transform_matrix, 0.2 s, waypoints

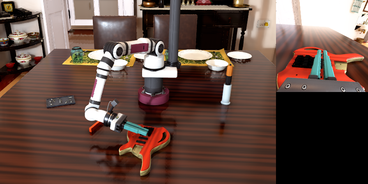R 430 -32 818, 28 94 -20, 96 -28 1, 6. Camera 1430 4 1467, -90 -6 -42, -6 100 -1
matrix: 0.049 0.959 0.280 0.430 0.192 -0.284 0.939 -0.032 0.980 0.007 -0.198 0.818; gripper: 0.006

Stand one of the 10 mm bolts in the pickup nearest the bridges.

matrix: 0.049 0.959 0.280 0.430 0.188 -0.284 0.940 -0.032 0.981 0.007 -0.194 0.817; gripper: 0.004
